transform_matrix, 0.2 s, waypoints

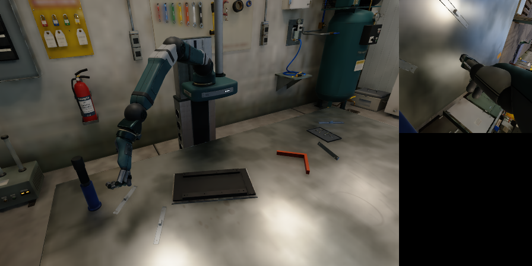R 564 -612 155, -6 -83 -56, 93 15 -33, 0, tips 65 96 79, 23 80 105, 5 84 111. Base. Camera 1212 -543 600, -81 35 -47, 42 91 -5
matrix: -0.356 0.932 -0.065 0.564 0.543 0.150 -0.826 -0.612 -0.760 -0.329 -0.560 0.155; gripper: 0.000; thumb: 0.065 0.096 0.079; index: 0.023 0.080 0.105; middle: 0.005 0.084 0.111
base: 0.000 0.000 0.000

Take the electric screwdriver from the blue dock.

matrix: -0.442 0.896 -0.044 0.559 0.440 0.174 -0.881 -0.648 -0.781 -0.409 -0.471 0.154; thumb: 0.064 0.096 0.079; middle: 0.004 0.084 0.111
